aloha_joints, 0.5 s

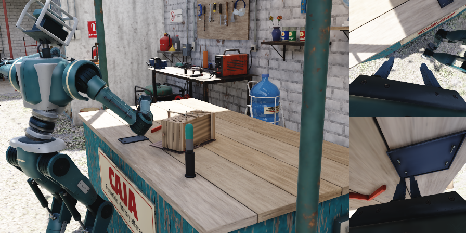R joints 26 43 -36 107 -118 76 156, 453 -176 39, 21 41 -89, -89 46 1, 12. L joints 105 82 -89 114 -70 87 -36, 391 324 273, 11 -32 -94, -94 -34 0, 69. Torso joints 367. Base. Camera -1024 -1475 599, 79 56 -24, 57 -82 -3
[1.828, 1.424, -1.558, 1.987, -1.222, 1.521, -0.626, 0.63, 0.458, 0.759, -0.631, 1.871, -2.064, 1.320, 2.721, 0.11, 0.367, 0.000, 0.000, 0.000]

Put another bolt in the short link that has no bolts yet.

[1.827, 1.424, -1.558, 1.987, -1.222, 1.521, -0.626, 0.63, 0.530, 0.725, -0.679, 1.861, -2.105, 1.432, 2.774, 0.11, 0.367, 0.000, 0.000, 0.000]
